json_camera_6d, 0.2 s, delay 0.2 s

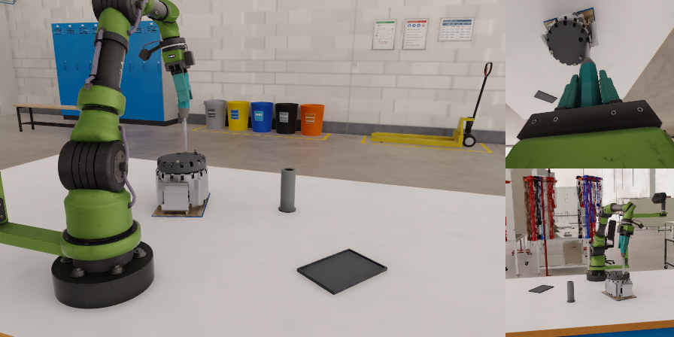R -186 -199 1070, 20 95 24, 3 -25 97, 36. Camera 383, 1 -97 -26
{"arm": {"position": [-0.186, -0.199, 1.070], "rotation": [-0.979, 0.186, 0.079, 0.030, -0.250, 0.968], "gripper": 0.036}}

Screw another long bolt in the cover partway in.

{"arm": {"position": [-0.185, -0.195, 1.068], "rotation": [-0.980, 0.180, 0.082, 0.037, -0.241, 0.970], "gripper": 0.000}}
